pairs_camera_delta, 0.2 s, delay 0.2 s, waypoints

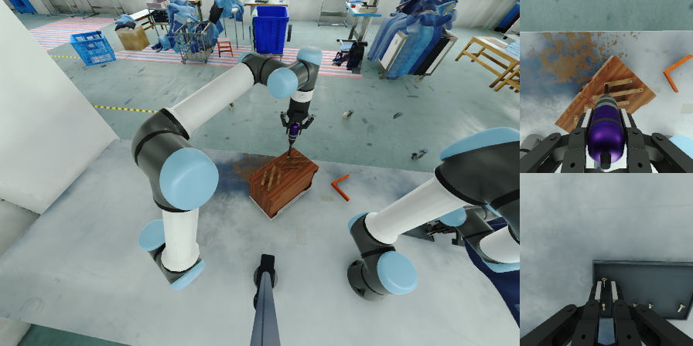R 820 278 826, 0 60 80, -97 -18 14, 10. L 147 -184 747, -2 61 79, 99 13 -8, 35. Camera 856, 0 -60 -80

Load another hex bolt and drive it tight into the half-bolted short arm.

R: position x=-2 y=+1 z=+3 rotation rx=+0.2 ry=-1.0 rz=-0.5 grip=-1 | L: position x=+0 y=-1 z=-1 grip=-10
